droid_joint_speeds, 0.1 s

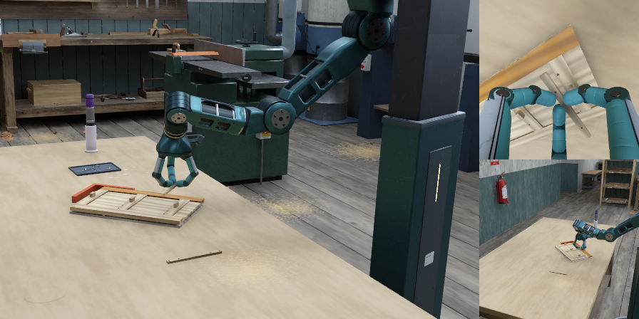R joints -64 42 62 -41 -104 -95, 369 431 67, 0 1 -100, -86 51 1, 11, tips 0 -14 134, 13 8 134, -11 6 134. Torso joints 623. Base. Camera -924 1498 593, 68 -69 -26, -71 -70 3

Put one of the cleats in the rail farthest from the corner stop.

[0.02, -0.01, 0.02, 0.00, 0.01, -0.02, 1.00, 0.000, 0.000, 0.000, 0.000, 0.000, 0.000, 0.000, 0.000, 0.000, 0.000, 0.000, 0.000, -0.01]
